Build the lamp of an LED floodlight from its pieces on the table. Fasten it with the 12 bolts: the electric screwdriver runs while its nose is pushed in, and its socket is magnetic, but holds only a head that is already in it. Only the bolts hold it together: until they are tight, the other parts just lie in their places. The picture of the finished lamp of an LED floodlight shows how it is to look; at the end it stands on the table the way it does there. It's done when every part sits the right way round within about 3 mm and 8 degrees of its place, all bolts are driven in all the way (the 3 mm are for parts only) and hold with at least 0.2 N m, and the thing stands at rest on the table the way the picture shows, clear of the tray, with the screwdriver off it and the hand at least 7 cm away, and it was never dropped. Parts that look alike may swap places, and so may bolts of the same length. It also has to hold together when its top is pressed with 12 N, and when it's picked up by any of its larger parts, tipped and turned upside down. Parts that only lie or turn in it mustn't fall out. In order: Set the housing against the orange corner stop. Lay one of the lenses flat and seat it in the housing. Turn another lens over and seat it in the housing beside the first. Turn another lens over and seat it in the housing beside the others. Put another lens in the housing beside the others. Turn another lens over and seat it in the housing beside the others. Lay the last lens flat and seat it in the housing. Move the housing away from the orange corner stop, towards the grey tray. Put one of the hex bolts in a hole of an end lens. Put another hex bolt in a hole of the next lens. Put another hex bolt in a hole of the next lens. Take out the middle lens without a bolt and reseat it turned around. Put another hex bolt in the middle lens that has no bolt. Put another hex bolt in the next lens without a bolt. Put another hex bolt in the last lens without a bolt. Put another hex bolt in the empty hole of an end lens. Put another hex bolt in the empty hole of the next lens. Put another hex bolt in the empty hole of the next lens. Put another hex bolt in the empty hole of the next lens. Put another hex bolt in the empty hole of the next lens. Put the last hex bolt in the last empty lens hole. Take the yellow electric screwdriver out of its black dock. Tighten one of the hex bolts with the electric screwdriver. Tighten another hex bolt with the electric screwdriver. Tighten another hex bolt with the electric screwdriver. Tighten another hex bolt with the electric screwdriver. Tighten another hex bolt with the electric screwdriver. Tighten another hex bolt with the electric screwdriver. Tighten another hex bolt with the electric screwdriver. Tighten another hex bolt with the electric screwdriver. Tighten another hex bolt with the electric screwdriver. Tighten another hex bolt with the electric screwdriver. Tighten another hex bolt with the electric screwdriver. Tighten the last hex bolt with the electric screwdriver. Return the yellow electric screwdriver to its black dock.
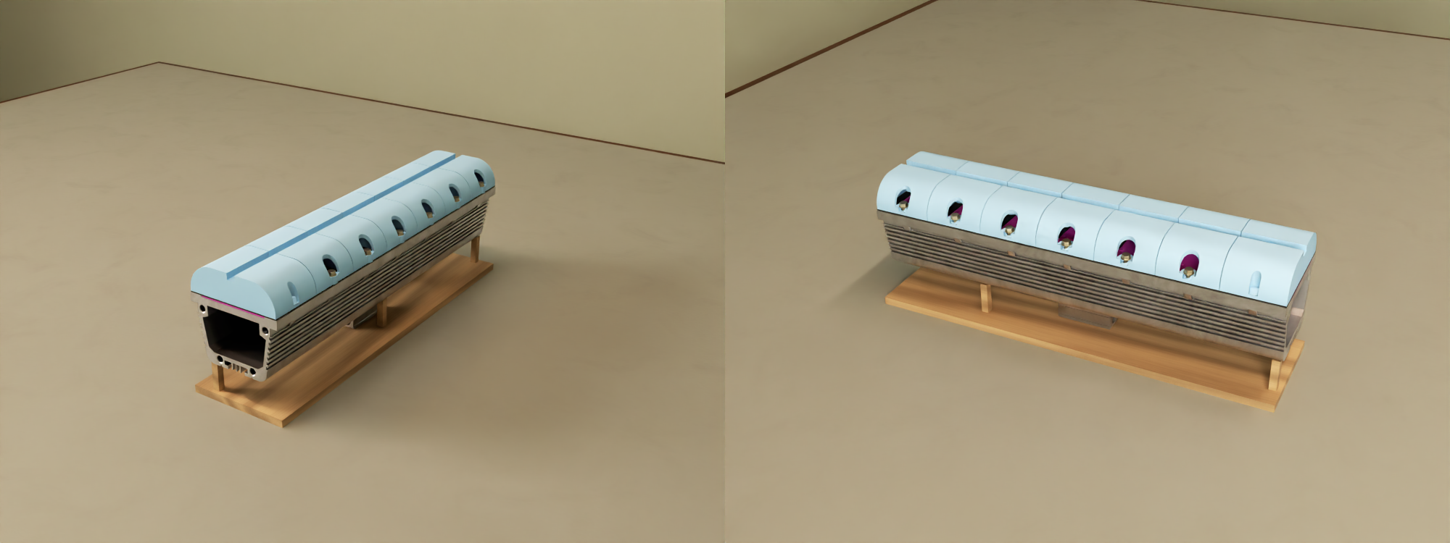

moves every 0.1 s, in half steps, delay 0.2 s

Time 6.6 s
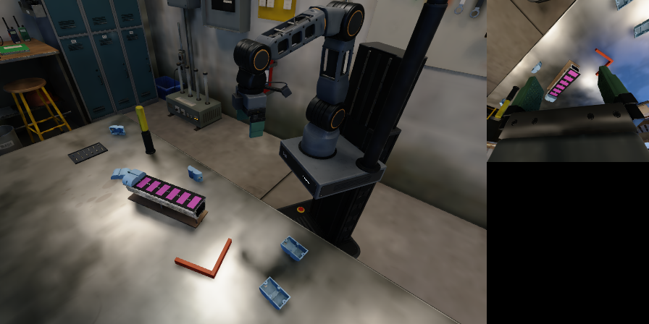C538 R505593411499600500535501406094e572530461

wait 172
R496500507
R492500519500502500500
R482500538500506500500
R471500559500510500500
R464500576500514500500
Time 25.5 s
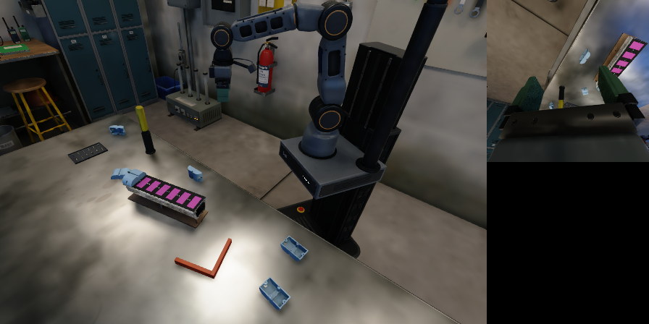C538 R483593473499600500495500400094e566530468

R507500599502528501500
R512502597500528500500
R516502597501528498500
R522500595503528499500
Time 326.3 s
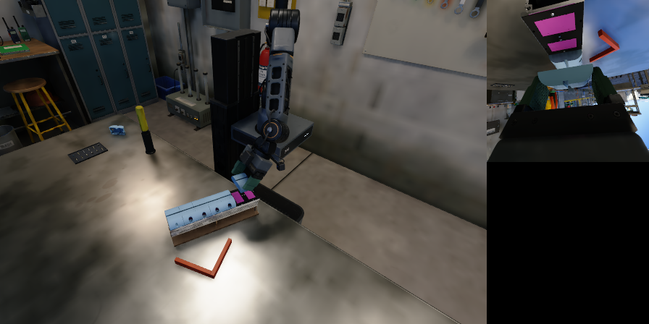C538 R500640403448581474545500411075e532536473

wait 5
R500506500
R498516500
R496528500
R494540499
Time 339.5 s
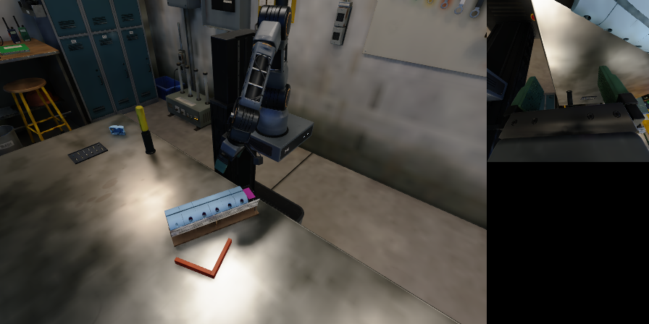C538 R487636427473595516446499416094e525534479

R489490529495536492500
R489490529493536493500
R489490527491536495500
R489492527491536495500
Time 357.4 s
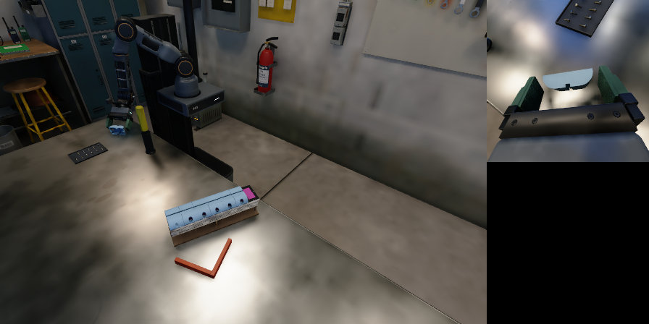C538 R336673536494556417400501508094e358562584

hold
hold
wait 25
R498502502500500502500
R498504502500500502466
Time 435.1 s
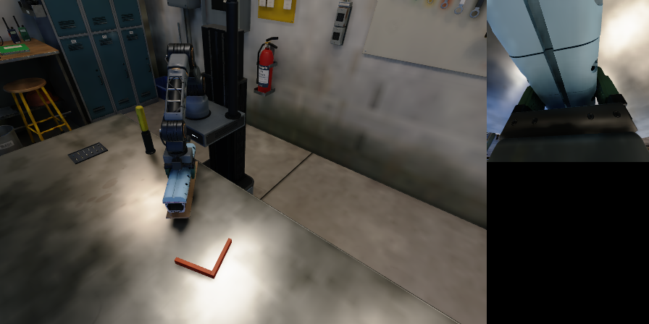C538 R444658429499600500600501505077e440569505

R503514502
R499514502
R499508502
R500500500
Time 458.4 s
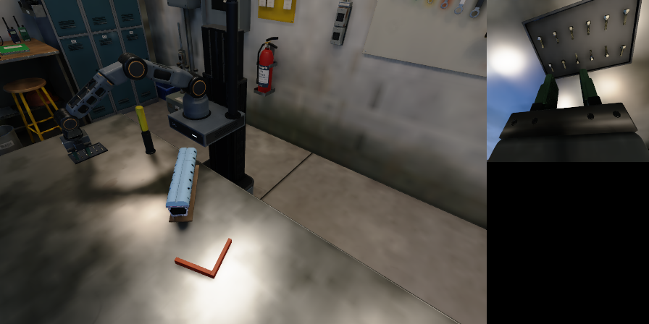C538 R320673477489599511571500571029e383585520

R498502499500498500500
hold
R500498500
hold
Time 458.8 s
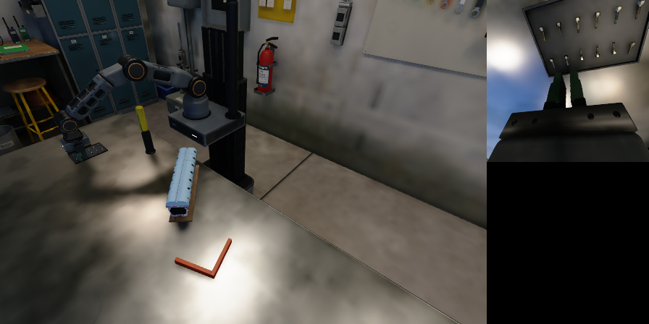C538 R320673476489599510569500572011e383586519

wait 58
R500500500497500498500
R499500502494500494500
R497500505491500489500
R494502508484500484500
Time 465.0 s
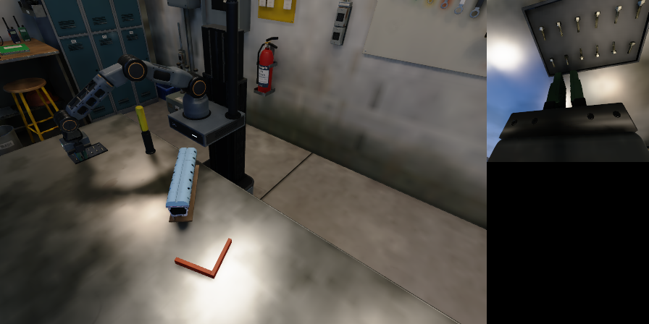C538 R320673476491599508569501572011e382586520

R492502512480500480500
R492502512478500476500
R491502511476500475500
R491500511475500476500
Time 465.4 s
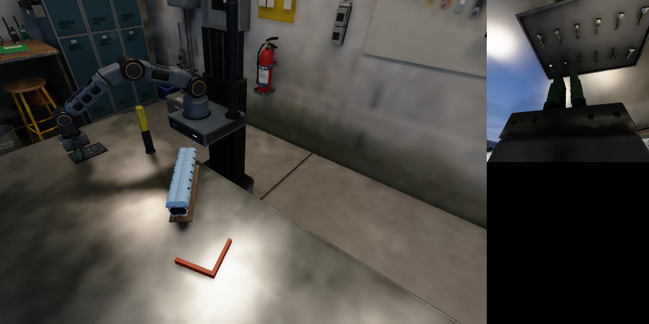C538 R318674478506600494569500572011e378588524

R492500509478500478500
R494502508485500483500
R497504505491500489500
R498508503
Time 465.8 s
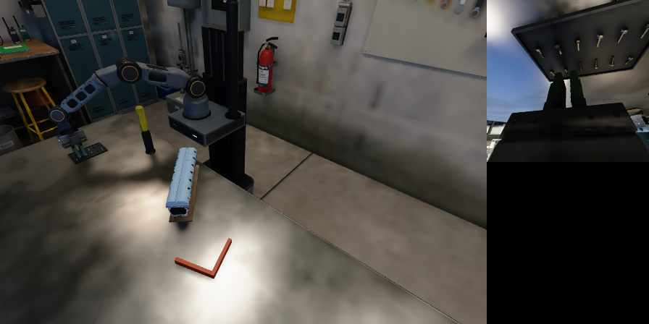C538 R316674480522595479569500572011e373593529

R500510500498500499500
R500512500
R500508500
hold
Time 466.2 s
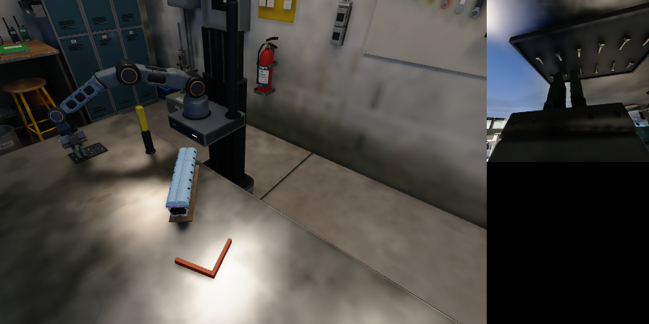C538 R316676480524594477569500572011e372595529

hold
hold
hold
hold
hold
hold
hold
R500502500
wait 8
R500502500500500500489
hold
hold
hold
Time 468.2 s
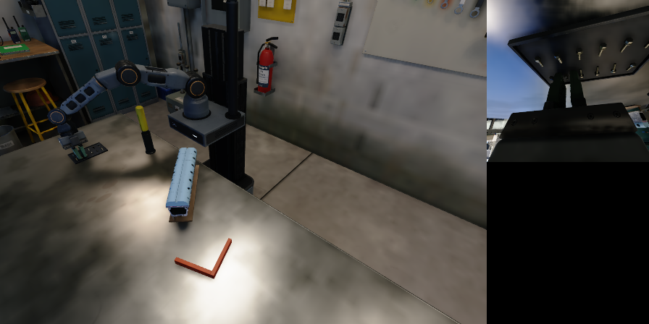C538 R316676480524594477569500572011e372595529

hold
hold
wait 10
R503496499
R503484499
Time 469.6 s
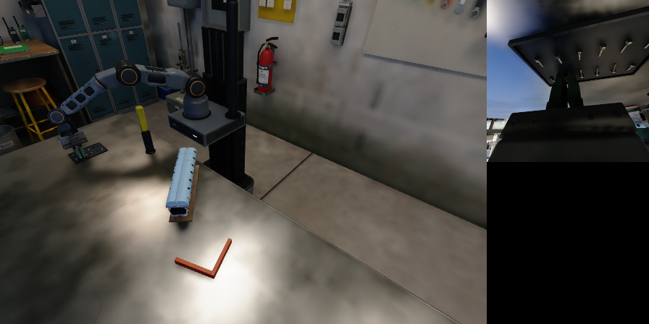C538 R316676480524594477569500572006e372595529

R514470493502496504500
R533462483507492507500
R551452474509490511500
R562446469511488512500
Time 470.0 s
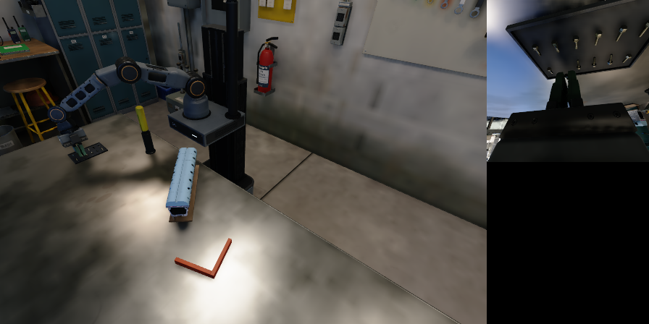C538 R320671479522595479567501574006e375588528

R570442467514486514500
R572446464513484516500
R575450463513484516500
R576456462513486516500
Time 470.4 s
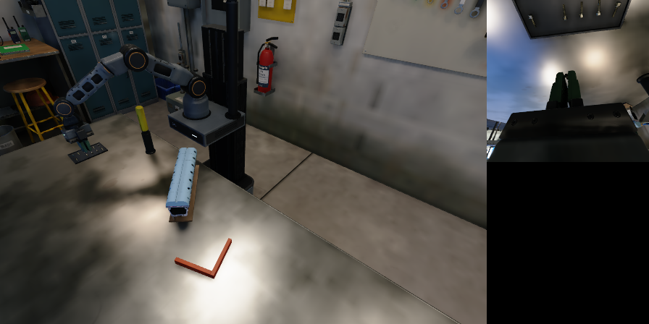C538 R335659471512599490559501581006e388574525

R580460459514484519500
R580462459513484521500
R578464458511484519500
R578468458511482519500
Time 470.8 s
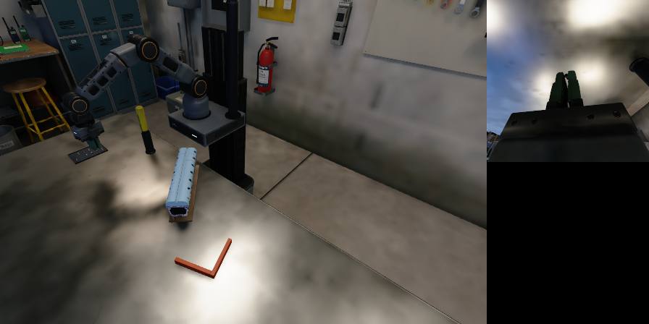C538 R352650462498600501549500587006e402565522

R581472458510482521500
R583474459510484521500
R585476458510484521500
R586480457509482523500
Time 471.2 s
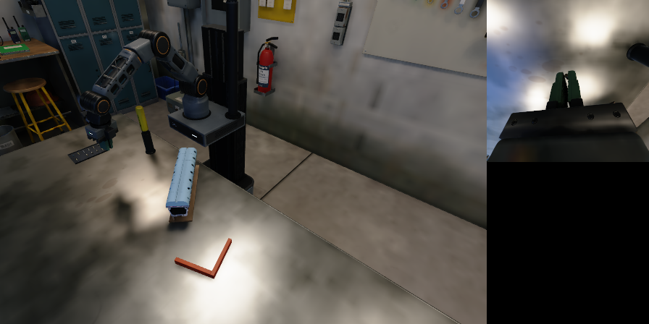C538 R370643453481598507537500593006e414561519

R584482457507482522500
R585484458507482522500
R585488458506482523500
R588490455505482525500
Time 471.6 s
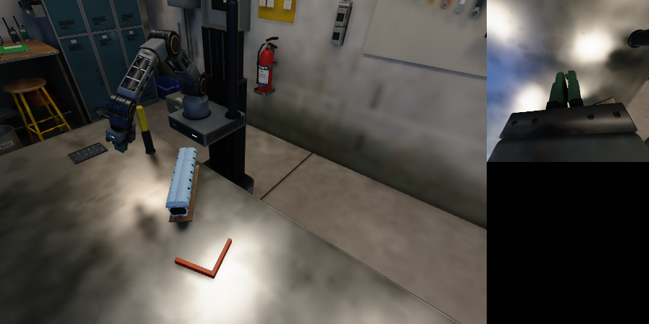C538 R389639443463593510524500597006e425561515

R586496457503482524500
R588498455503482524500
R588500455502482526500
R586502457502482526500
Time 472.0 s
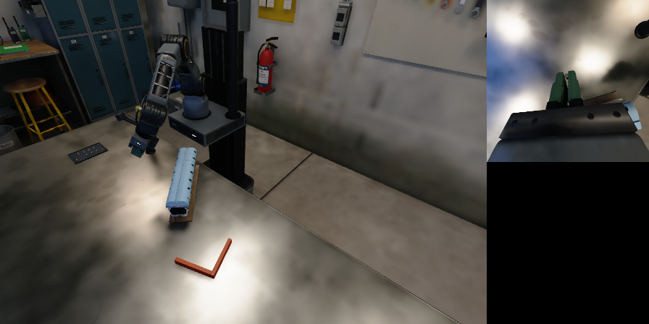C538 R409637434446584506511500599006e436565509

R588506458501482524500
R589510456501482524500
R586516457501482524500
R584522457498482525500
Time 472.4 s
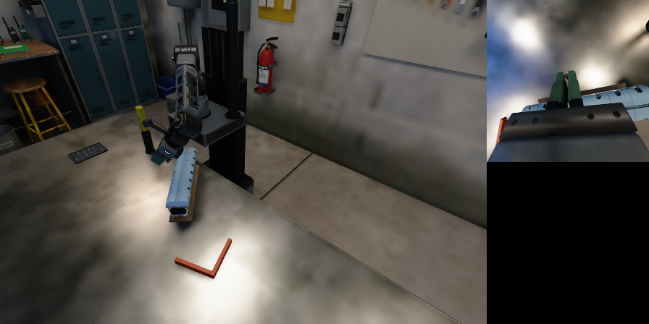C538 R429638424430571499497499600006e448574503

R584528457496482524500
R581534458496482524500
R573538462497482522500
R559536469498486518500
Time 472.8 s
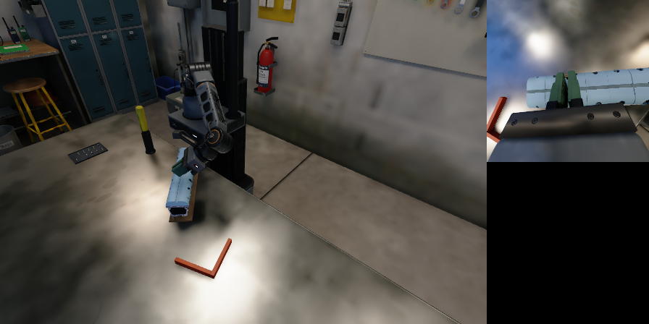C538 R447644414419557487484499599006e461590497

R538532479497490512500
R513530487498494506500
R499520494
hold
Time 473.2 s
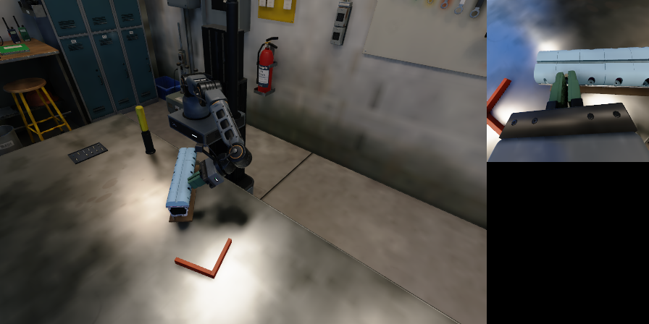C538 R456651409415548480477499597006e467604494

hold
hold
hold
hold
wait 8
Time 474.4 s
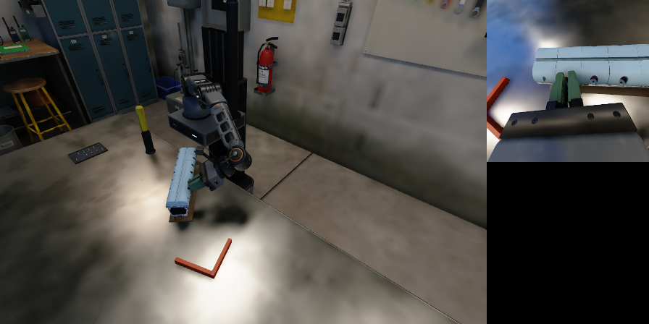C538 R456652409415549480477499597006e467604494

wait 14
R500504500
R498510499
R498512499
R500512500
R500510500
R500508500
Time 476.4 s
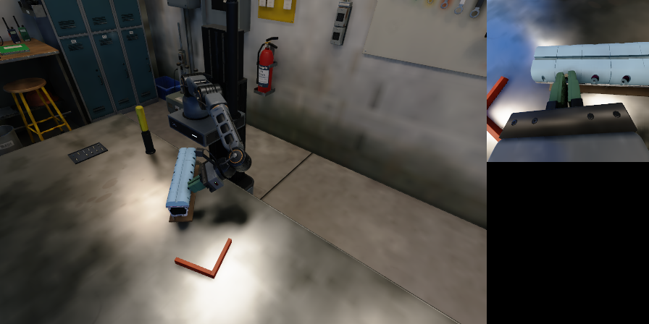C538 R456654409415549480477499597006e467606494

R499506502
R499504502
R500504500
hold
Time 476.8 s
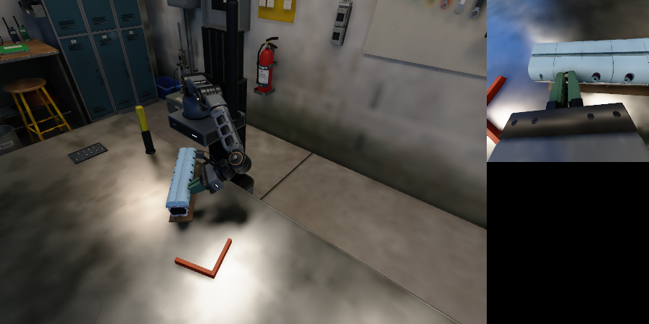C538 R456656409415549480477499597006e467606494

R500502500500500500500
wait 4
R500502500
hold
R501502498
hold
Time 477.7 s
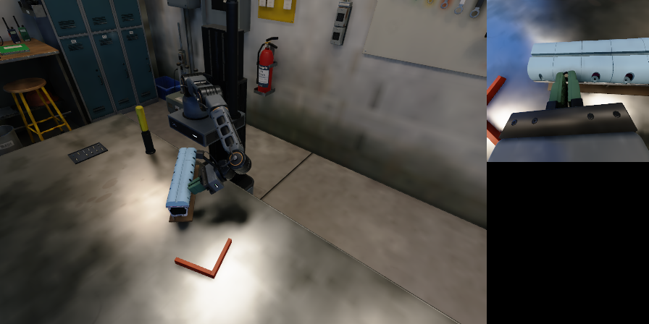C538 R456656409415548480477499597006e467607494

R501500498
R503500499
hold
R502500501
hold
R501500503
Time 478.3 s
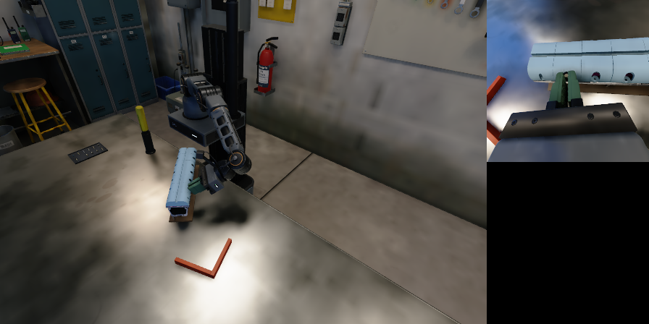C538 R456656409415548481477499597006e467607494

hold
R499502502
R497500501
hold
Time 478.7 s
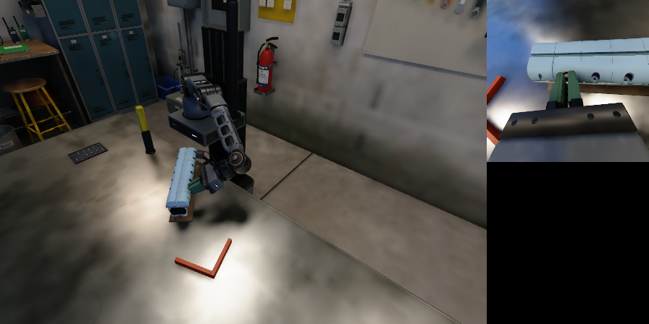C538 R456656409415548480477499597006e467606494

R498500499
R497500498
R498500496
hold
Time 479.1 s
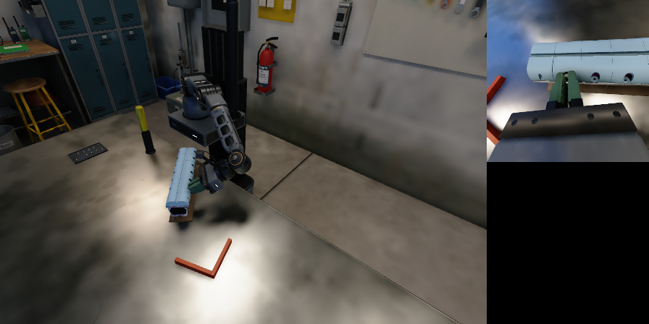C538 R456656409415548480477499597006e467607494

R501500496
hold
R502500497
hold
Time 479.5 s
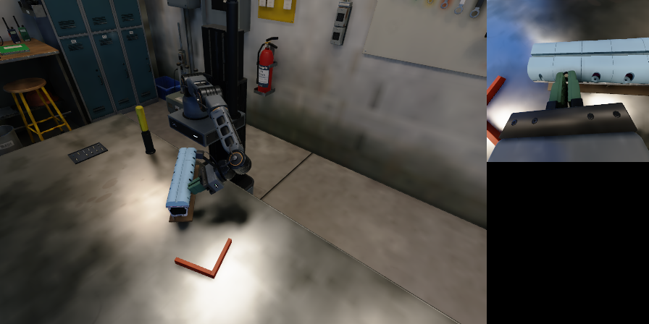C538 R456656409415548481477498597006e467608493

R504500498
R503500499
R503500502
R502500501
R500500500
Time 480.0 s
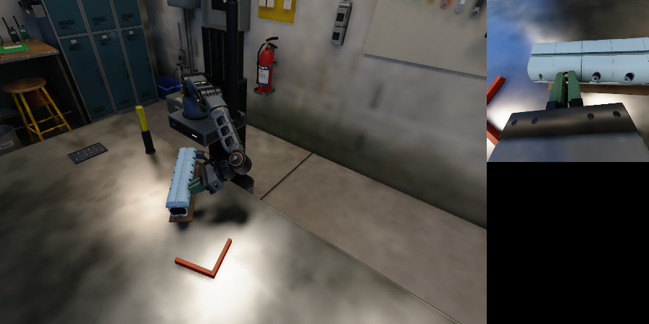C538 R456656409415548481477498597006e467607494

R498502499
hold
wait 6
R499500497
R501500496
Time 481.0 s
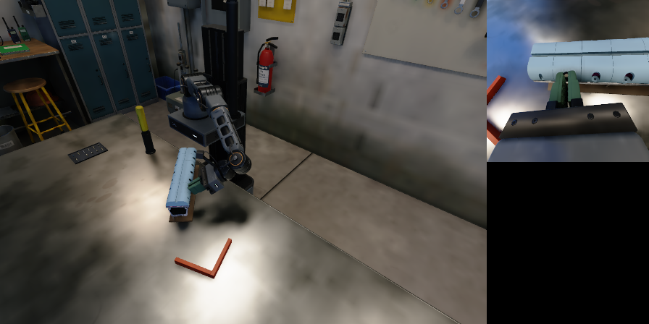C538 R456656409415548480477499597006e467607494

R502500497
hold
R504500498
R503500499
R503500502
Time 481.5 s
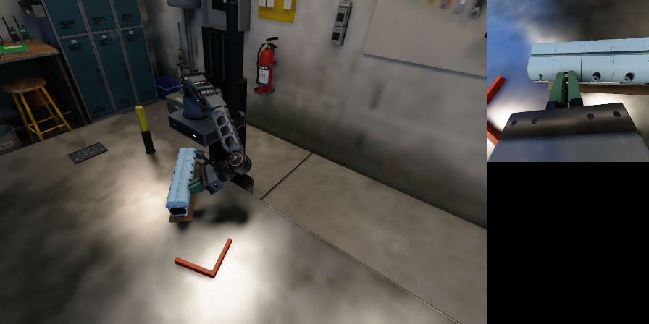C538 R456656409415548481477498597006e467608493

hold
R501500503
R499500504
R498500503
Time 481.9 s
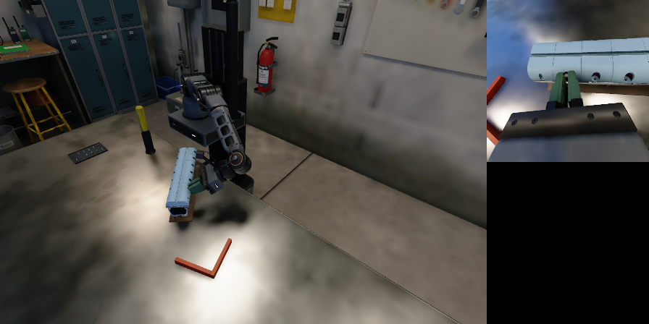C538 R456656409415548480477499597006e467607494

R497502501
hold
R496500499
R497500498
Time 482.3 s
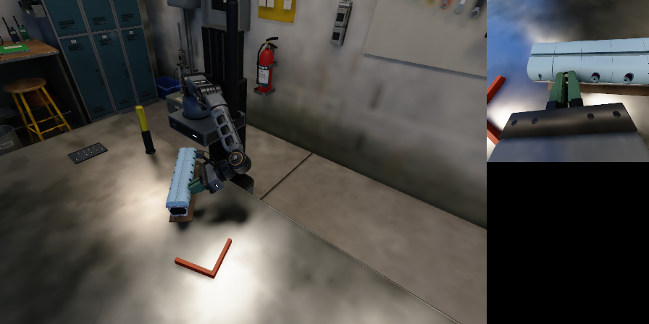C538 R456656409415548480476499597006e467606494

R498500496
R499500494
R501500496
R501500496
